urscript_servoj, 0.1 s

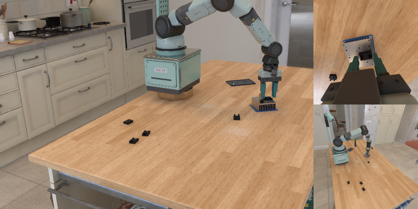R joints 18 62 34 97 -51 39 -83, 499 23 65, -1 0 -100, 79 61 -1, 44. Camera 955 -1664 642, -51 79 -34, 85 53 -4
servoj([0.3147, 1.0740, 0.5976, 1.6977, -0.8969, 0.6786, -1.4527])
rq_move(135)

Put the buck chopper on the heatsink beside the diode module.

servoj([0.3600, 1.0160, 0.6464, 1.7198, -0.8666, 0.7281, -1.4240])
rq_move(113)
